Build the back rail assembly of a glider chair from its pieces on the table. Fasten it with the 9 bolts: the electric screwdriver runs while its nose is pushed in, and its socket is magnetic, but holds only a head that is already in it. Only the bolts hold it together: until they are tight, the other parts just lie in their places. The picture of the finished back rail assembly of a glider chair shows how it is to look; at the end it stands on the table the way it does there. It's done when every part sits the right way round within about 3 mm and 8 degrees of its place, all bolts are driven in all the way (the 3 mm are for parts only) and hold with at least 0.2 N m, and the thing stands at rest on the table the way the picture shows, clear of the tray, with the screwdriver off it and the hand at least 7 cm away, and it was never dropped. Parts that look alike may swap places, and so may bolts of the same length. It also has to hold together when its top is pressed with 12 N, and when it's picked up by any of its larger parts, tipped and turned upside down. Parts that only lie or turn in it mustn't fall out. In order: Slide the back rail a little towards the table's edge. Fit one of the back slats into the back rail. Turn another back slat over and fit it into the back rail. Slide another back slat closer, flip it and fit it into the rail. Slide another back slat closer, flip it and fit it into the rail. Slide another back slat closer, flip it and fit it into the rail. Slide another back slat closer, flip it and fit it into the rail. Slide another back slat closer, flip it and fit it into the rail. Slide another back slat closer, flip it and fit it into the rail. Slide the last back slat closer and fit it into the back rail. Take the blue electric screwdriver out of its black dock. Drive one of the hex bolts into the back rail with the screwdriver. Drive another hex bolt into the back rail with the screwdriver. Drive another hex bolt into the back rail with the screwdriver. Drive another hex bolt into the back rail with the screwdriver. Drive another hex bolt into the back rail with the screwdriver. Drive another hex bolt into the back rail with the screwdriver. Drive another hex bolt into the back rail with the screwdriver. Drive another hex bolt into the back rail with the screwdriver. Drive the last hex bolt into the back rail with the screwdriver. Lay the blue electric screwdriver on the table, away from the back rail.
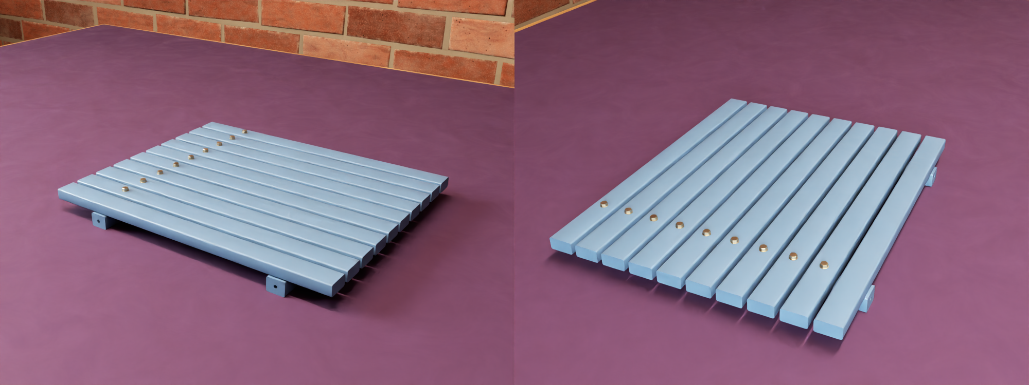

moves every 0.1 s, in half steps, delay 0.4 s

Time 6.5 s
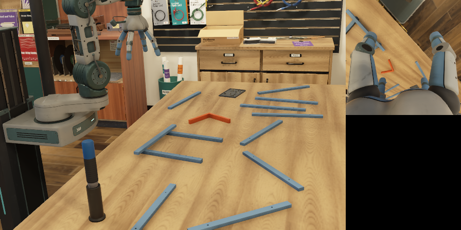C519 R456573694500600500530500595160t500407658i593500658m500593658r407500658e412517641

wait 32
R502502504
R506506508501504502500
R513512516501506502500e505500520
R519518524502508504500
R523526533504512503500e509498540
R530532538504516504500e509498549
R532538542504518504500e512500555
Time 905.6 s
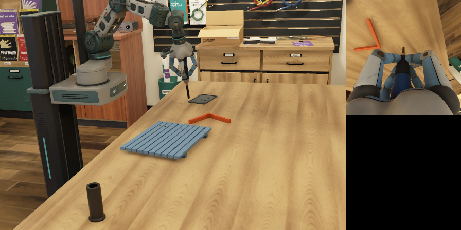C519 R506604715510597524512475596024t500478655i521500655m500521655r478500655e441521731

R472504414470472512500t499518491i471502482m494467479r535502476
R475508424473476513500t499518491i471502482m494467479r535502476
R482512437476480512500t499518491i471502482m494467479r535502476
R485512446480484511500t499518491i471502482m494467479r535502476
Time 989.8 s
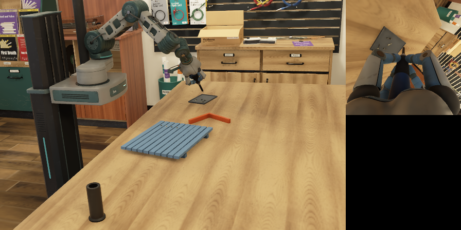C519 R521622765527571565548431555024t500478655i520500655m500521655r479500655e454533732

Rt499520489m494468479
Rt499520489m494468479
Rt499520489m494468479
Rt499520489m494468479
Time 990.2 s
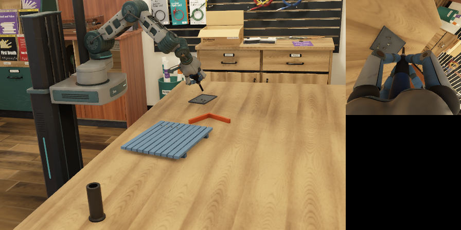C519 R521622765527571565547431555024t500478655i520500655m500521655r479500655e454533732

Rt499520489m494468479
Rt499520489m494468479
Rt499520489m494468479
Rt499520489m494468479
Rt499520489m494468479
Rt499520489m494468479
Rt499520489m494468479
Rt499520489m494468479
Rt499520489m494468479
Rt499520489m494468479
Rt499520489m494468479
Rt499520489m494468479
Rt499520489m494468479
Rt499520489m494468479
Rt499520489m494468479
Rt499520489m494468479
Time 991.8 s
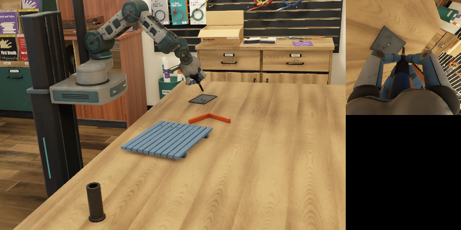C519 R521622765527571565547431555024t500478655i520500655m500521655r479500655e454533732

Rt499520489m494468479
Rt499521489m494468479
Rt499521489m494468479
Rt499520489m494468479
Rt499520489m494468479
Rt499521489m494468479
Rt499521489m494468479
Rt499521489m494468479
Rt499521489m494468479
Rt499521489i474499484m494468479
Rt499521489i474499484m494468479
Rt499521489i474499484m494468479
Rt499521489i474499484m494468479
Rt499521489i474499484m494468479
Rt499521489i474499484m494468479
Rt499521489i474499484m494468479r534499477
Rt499521489i474499484m494468479r534499477
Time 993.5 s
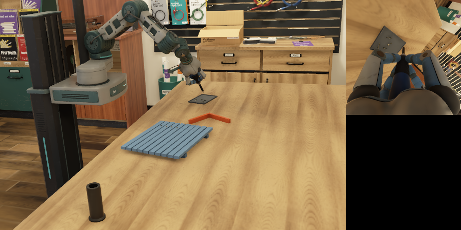C519 R521622765527571565547431555024t500478655i520500655m500521655r479500655e454533732

Rt499521489i474499484m494468479r534499477
R499496498t499521489i474499484m494468479r534499477
R497492490498498501500t499521489i474499484m494468479r534499477
R496488482494498500500t499521489i474499484m494468479r534499477
R495482470491496499500t499521489i474499484m494468479r534499477
R492478463487492498500t499521488m494468479r534499477
R492470448482490497500t499521489i474499484m494468479r534499477
R489466440480488498500t499521488m494468479r534499477e480484496
R487464427476484497500t499521489i473499484m494468479r534499477
